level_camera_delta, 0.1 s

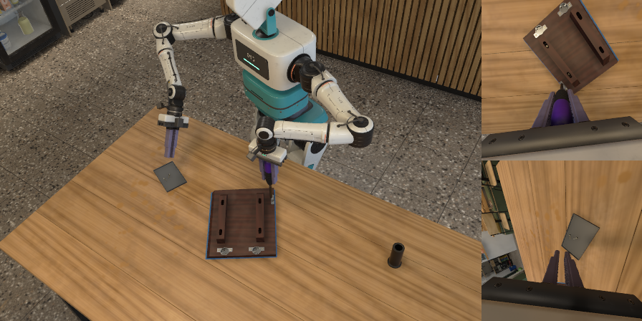R -439 1362 1308, -22 74 -64, 59 62 52, 13. L -25 1304 1096, 0 100 1, -85 -1 52, 31. Base. Camera 1479, -8 74 67, 99 10 0

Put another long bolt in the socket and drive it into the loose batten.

R494512493511521479500 L505521495500500500492 B500500500
